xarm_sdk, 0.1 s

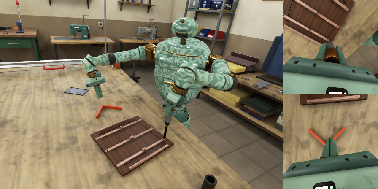R 599 -335 107, 7 40 -92, 98 -20 -1, 2. L 638 111 178, -3 -22 -98, -99 10 0, 30. Base. Camera 1309 275 598, -81 -38 -45, -46 89 8
right.set_servo_cartesian([599.1, -334.8, 107.0, -179.3, -23.7, 78.0])
right.set_gripper_position(13)
left.set_servo_cartesian([638.2, 110.7, 177.6, 179.8, -12.8, -96.0])
left.set_gripper_position(234)
base.move(0.0, 0.0, 0.0)

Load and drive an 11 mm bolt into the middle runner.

right.set_servo_cartesian([617.0, -291.1, 100.9, -179.6, -27.9, 78.1])
right.set_gripper_position(0)
left.set_servo_cartesian([639.0, 110.6, 174.1, 179.8, -12.7, -96.0])
left.set_gripper_position(2)
